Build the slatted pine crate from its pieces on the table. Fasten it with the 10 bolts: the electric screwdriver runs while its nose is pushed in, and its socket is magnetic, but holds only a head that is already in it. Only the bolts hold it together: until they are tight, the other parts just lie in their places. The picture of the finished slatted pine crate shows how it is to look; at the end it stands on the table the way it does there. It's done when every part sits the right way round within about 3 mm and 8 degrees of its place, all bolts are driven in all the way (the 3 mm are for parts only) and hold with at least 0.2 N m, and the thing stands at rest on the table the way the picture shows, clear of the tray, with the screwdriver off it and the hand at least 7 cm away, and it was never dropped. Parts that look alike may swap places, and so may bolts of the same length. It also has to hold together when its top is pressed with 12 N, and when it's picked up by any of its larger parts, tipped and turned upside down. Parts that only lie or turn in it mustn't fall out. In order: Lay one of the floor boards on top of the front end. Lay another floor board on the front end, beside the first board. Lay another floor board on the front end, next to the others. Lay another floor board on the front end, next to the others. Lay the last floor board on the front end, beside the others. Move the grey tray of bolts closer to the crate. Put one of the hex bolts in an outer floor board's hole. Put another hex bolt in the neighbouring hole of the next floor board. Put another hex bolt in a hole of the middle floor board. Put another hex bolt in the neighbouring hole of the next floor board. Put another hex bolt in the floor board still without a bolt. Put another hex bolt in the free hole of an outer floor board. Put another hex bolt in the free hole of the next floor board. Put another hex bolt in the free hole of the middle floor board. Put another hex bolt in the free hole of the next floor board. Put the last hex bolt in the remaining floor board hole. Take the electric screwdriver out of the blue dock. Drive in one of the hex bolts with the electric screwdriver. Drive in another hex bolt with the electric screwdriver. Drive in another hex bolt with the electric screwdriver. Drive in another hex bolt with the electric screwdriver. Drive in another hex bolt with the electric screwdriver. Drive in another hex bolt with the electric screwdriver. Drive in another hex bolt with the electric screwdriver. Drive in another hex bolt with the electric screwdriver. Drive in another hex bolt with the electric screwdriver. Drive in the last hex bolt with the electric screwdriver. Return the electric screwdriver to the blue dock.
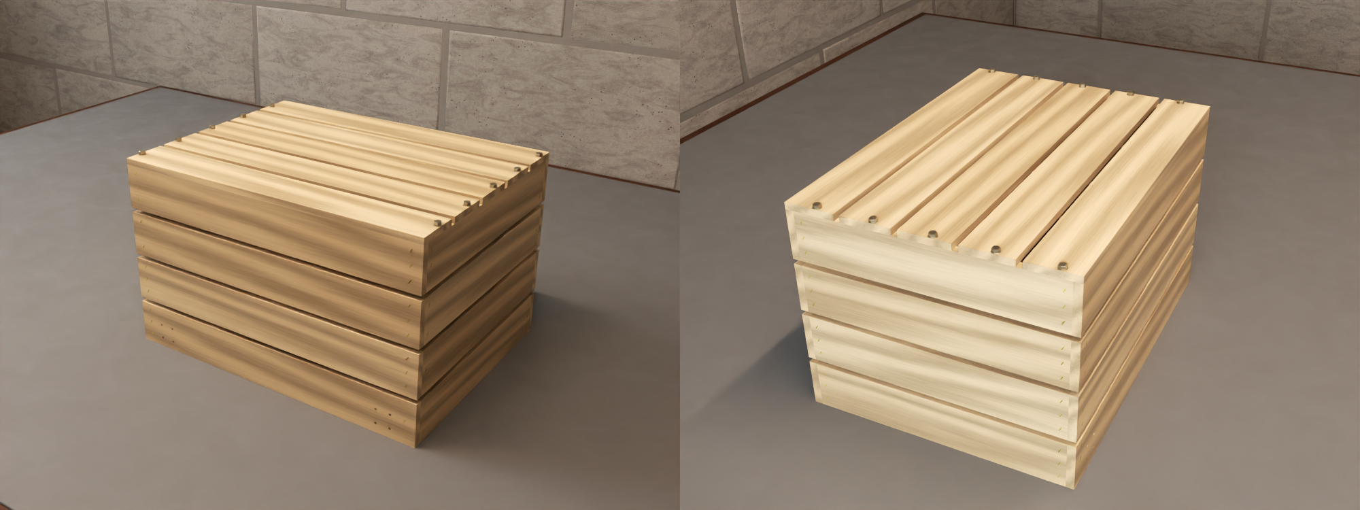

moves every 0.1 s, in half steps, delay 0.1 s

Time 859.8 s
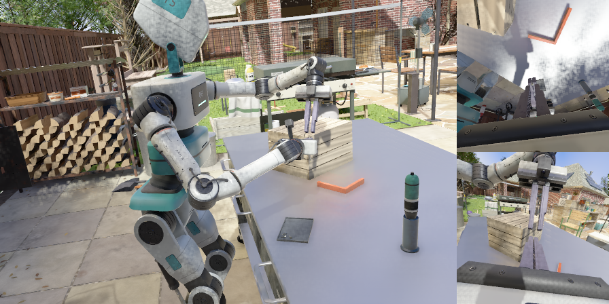C516 R560598597544516589590500456002e465600503 L560589596477585452590499456012e527557680

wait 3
R500500500500500498500
hold
R500500500500500500500
hold
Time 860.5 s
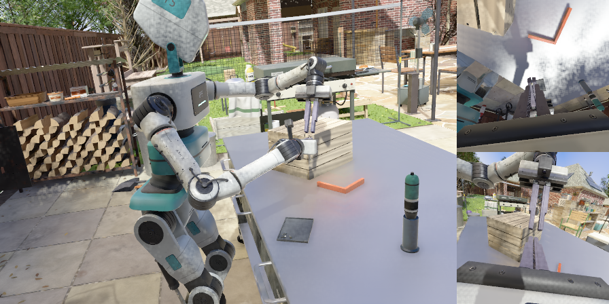C516 R560598597544516589590500456002e465600503 L560589596477585452590499456012e527557680

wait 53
L500502500
L497508495
L494516491
L494516491
L495510495
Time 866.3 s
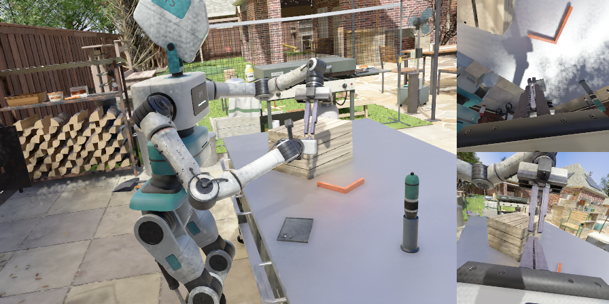C516 R560598597544516589590500456002e465600503 L559591595477585452590499456012e527558680

L497504497
hold
L500500500500500502488
hold
